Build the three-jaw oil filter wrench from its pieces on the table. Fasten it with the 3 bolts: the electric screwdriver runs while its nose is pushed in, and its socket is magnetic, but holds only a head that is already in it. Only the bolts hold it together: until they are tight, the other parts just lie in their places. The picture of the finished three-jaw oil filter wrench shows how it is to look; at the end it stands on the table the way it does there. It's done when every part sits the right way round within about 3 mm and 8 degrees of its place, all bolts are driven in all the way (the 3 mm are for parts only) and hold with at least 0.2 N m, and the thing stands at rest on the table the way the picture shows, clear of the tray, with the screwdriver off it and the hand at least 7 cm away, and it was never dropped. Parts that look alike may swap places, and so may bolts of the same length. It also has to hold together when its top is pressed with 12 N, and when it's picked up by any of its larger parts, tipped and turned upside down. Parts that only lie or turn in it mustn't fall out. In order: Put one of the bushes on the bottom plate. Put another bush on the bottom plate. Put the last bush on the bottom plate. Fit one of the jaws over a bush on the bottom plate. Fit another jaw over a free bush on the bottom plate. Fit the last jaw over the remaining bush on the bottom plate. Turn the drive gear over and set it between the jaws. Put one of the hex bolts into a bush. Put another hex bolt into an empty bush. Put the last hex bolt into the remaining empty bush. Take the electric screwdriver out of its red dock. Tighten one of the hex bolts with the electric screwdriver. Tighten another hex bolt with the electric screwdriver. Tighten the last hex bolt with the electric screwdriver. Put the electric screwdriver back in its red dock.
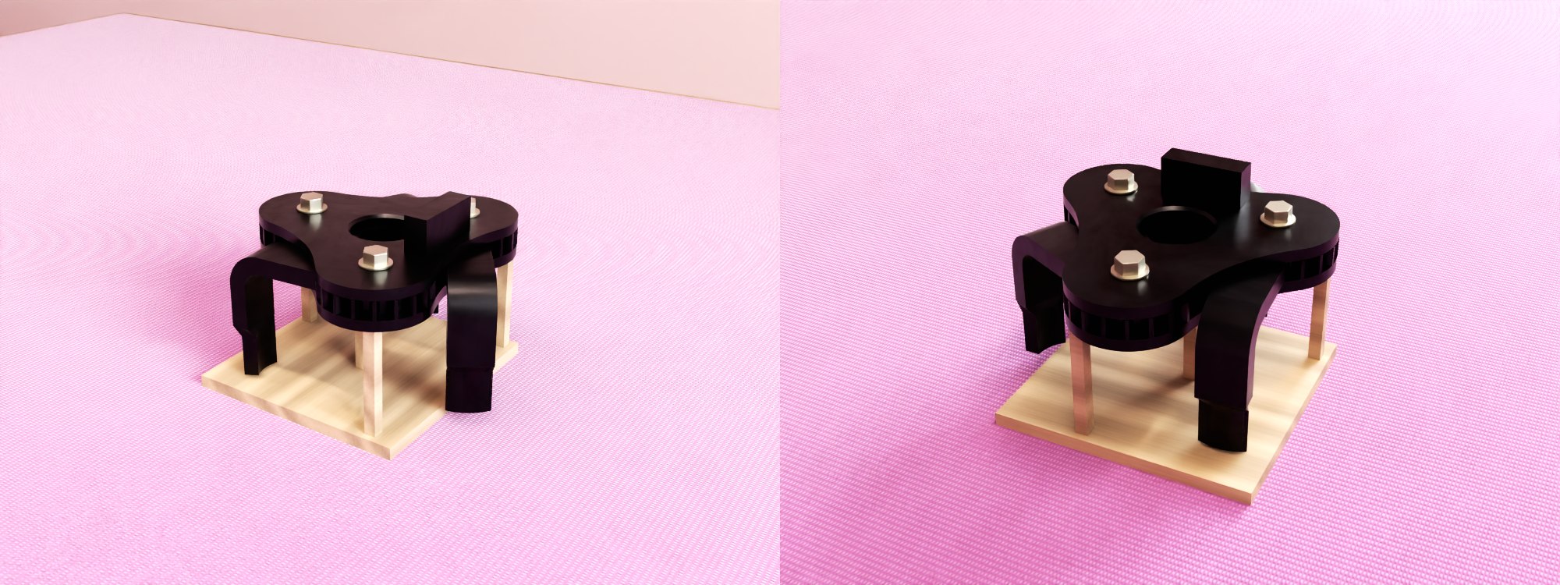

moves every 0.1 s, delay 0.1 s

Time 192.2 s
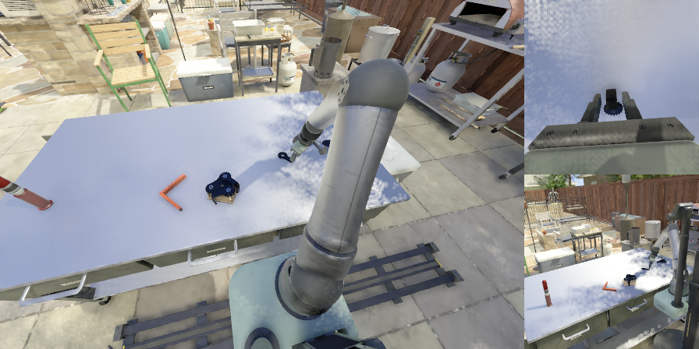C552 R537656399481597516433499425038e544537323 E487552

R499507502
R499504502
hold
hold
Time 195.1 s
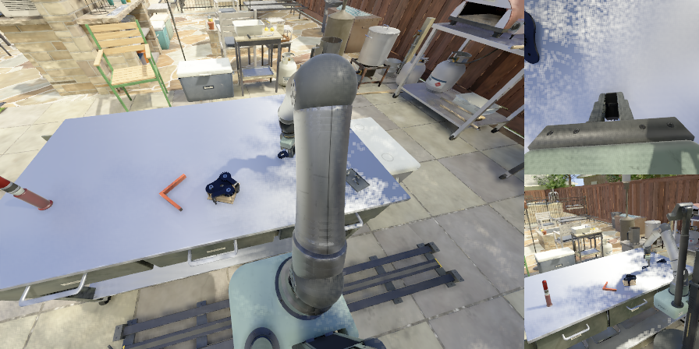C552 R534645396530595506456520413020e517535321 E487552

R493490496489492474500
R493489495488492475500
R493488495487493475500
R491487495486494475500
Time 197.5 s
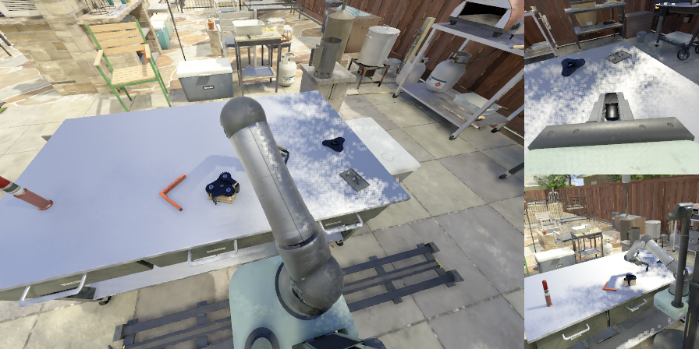C552 R524640393591541488487500401020e487558333 E487552

R480508502
R480511502
R481515502
R484517501
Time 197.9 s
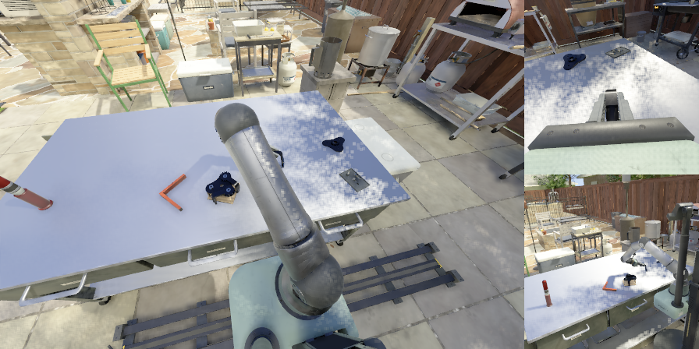C552 R515643394590541489487500401020e483563334 E487552

R487519501
R489520501
R491520501
R492516501
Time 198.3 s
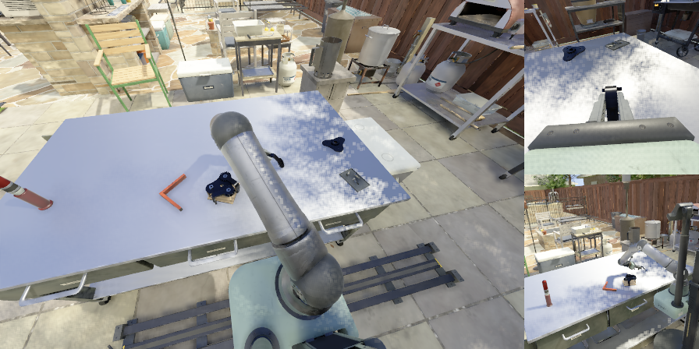C552 R508651394590541488487500401020e480570336 E487552

R494513501500501501518
R496508501
hold
hold
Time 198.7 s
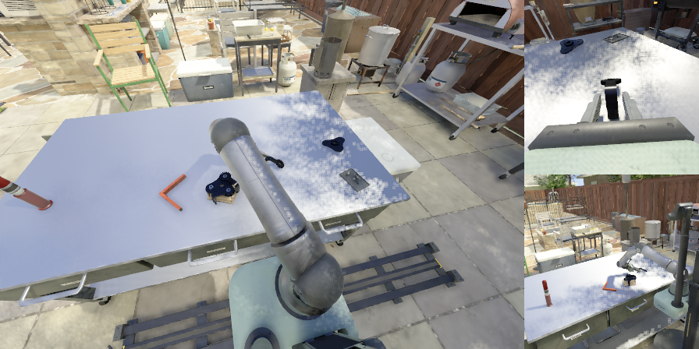C552 R506655395590542488486500401038e479573337 E487552

hold
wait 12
R499500500
R496498500
R492495500
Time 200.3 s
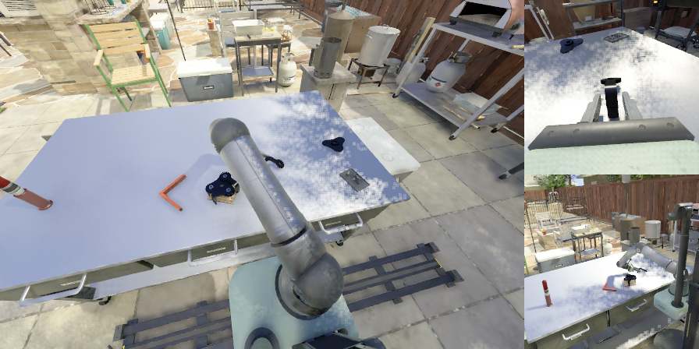C552 R505655395590542488486500401038e479573337 E487552

R487488501
R486481502500500502503
R491474501501500507500
R498468500502500512497
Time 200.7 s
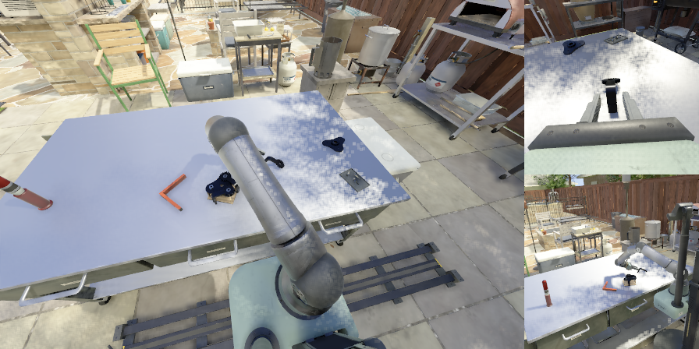C552 R500647395588546488487500401041e480568335 E487552

R506465499502500518500
R511466499503500524500
R515472498504500527500
R515482497504500528500
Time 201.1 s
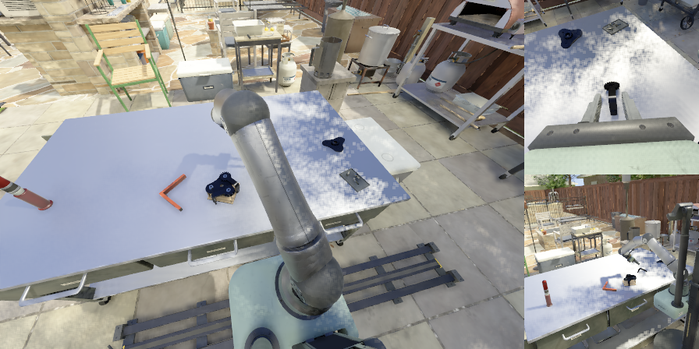C552 R504633395567573491487500401036e495547327 E487552

R515494498504500529500
R516504499503500529500
R515511500503500529500
R513515499504500528500
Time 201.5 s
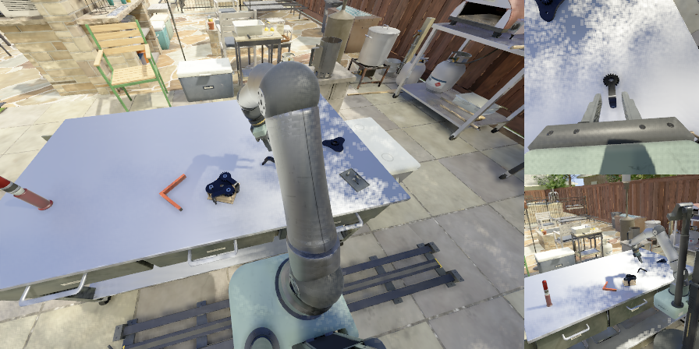C552 R511634394529596495487499401036e514535319 E487552

R511517498503500523500
R508520499502500518500
R505521500502500511500
R504519500501500506500
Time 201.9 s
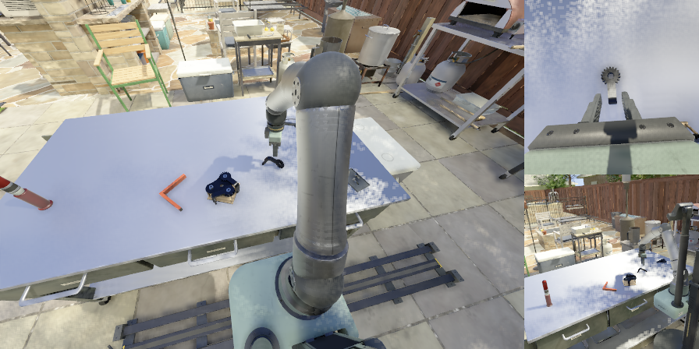C552 R514642394502600499487499401036e524533319 E487552

R501515500
R501510500
R500505499
hold
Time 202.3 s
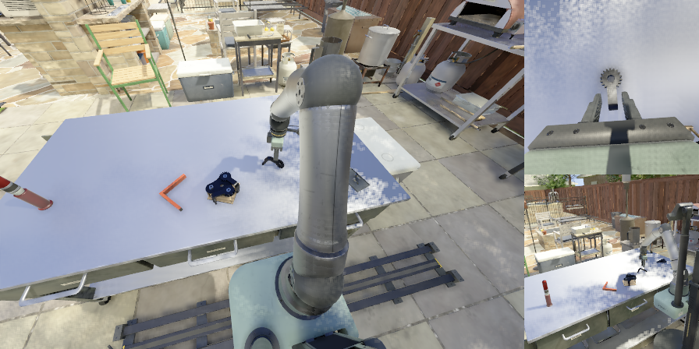C552 R515647393500600499487499401036e525535321 E487552

hold
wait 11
R500501500
R499503500
R499506500
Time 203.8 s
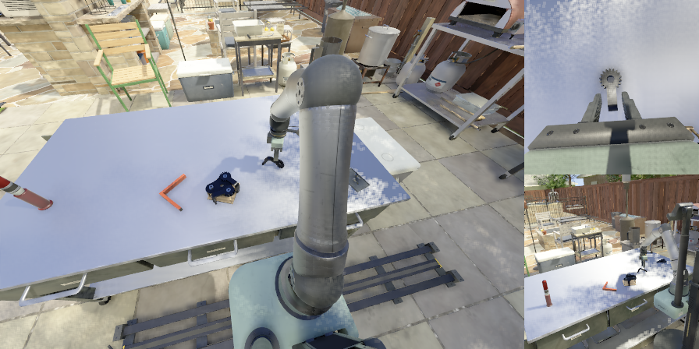C552 R515648393500600499487499401036e525535322 E487552

R500511500
R500514500
R500513500
R500509501
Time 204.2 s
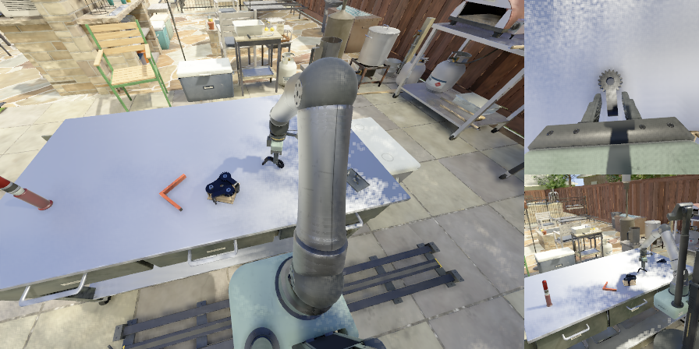C552 R515653393500600499487499401036e525537324 E487552

R501507500
hold
R500502500
R500501500500500500474
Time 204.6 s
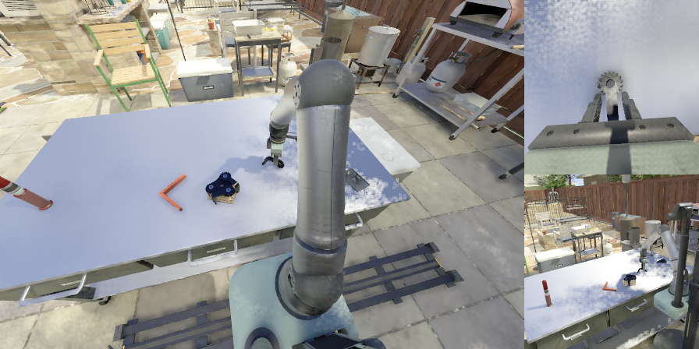C552 R515655393500600499487499401036e525538325 E487552

R500500500
hold
hold
hold
hold
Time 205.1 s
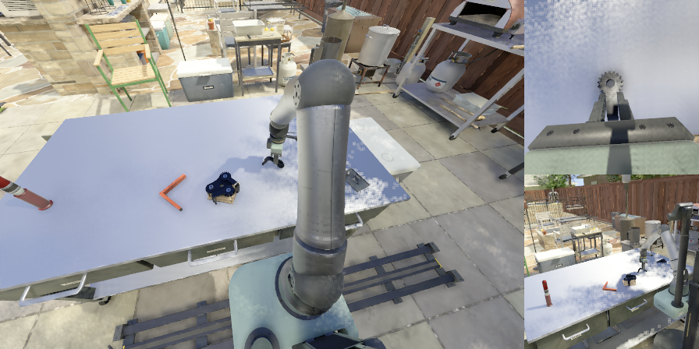C552 R515655394500600499487499401020e525538325 E487552

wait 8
R500499500
R499495500
R498486500500501500500
R498478499500502500500
R493475496498505500500
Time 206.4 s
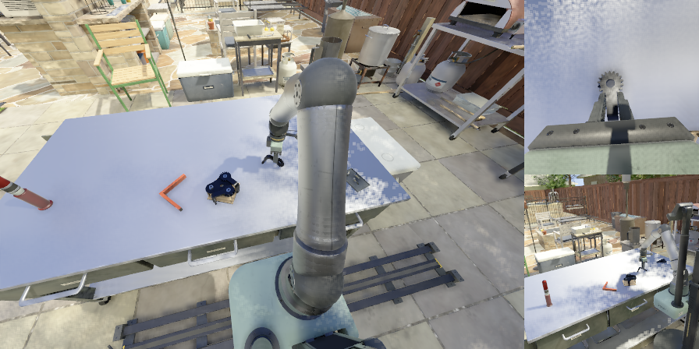C552 R514649393500600499486499401020e525536322 E487552

R485476490496510500500
R475480485494517500500
R466485482492523499500
R461488480490526498500
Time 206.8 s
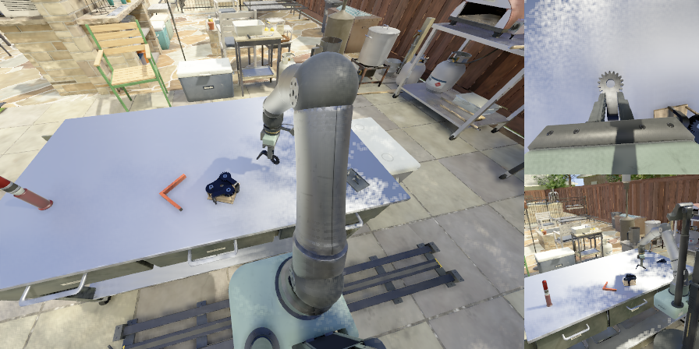C552 R504641387500600490462491408020e520533318 E487552

R460489478489528498500
R459488477489528497500
R457488476489528496500
R457487476489528494500
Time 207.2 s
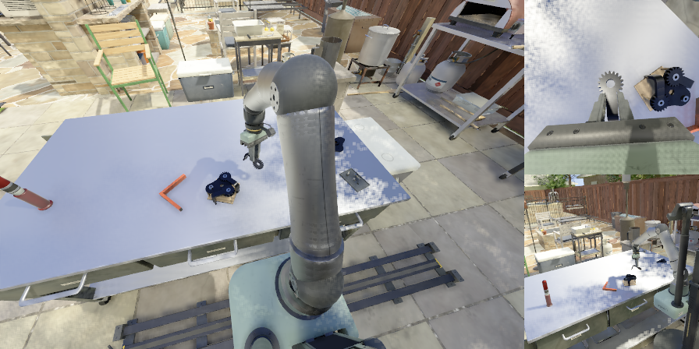C552 R485635377497597474427481435020e512534317 E487552

R459486478488527493500
R458486478488527492500
R456486478489526491500
R456485477489526491500
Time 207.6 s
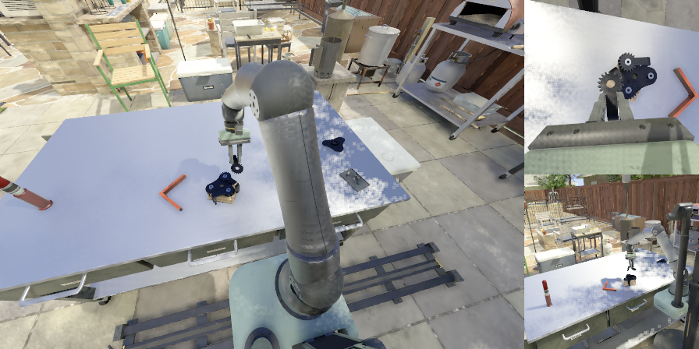C552 R466629367496591460405484473020e504536317 E487552

R458485478489525490500
R465490480491522490500
R472501483496518492500
R482513488502512495500
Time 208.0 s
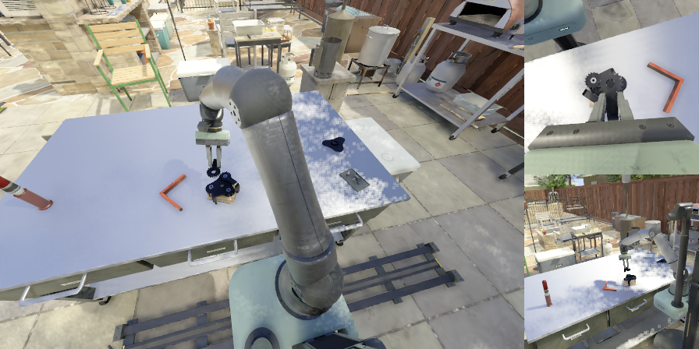C552 R450626358494587451400498508020e497538316 E487552

R491521493507505496500
R496524496509502497500
R499523497510501499500
R499518498509500499500
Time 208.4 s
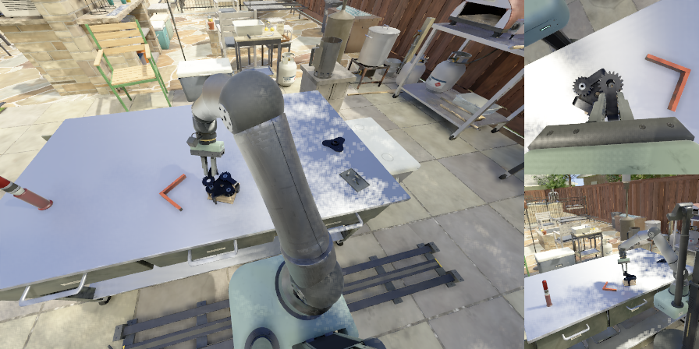C552 R448636355495592462401500513020e495537312 E487552

R499512498506500499500
R499506499503500500500
R500501500
hold
